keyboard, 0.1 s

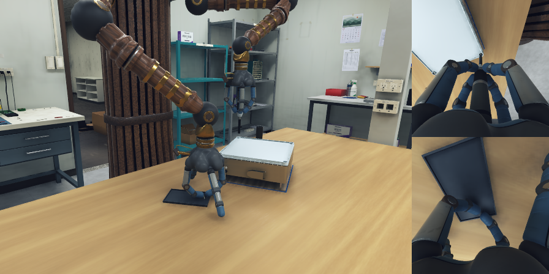R 2 433 869, 0 100 0, 94 0 34, 6, tips 0 -13 163, 146 0 158, 0 13 162, -146 0 157. L 160 197 1288, 2 100 0, -100 2 -1, 23, tips 0 20 177, 20 0 177, 1 -22 178, -23 1 178. Base. Camera 1198, 0 25 97, 100 -1 0

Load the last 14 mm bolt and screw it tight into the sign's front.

R> x6 thumb 0 2 0 middle 0 -2 0 L> x15
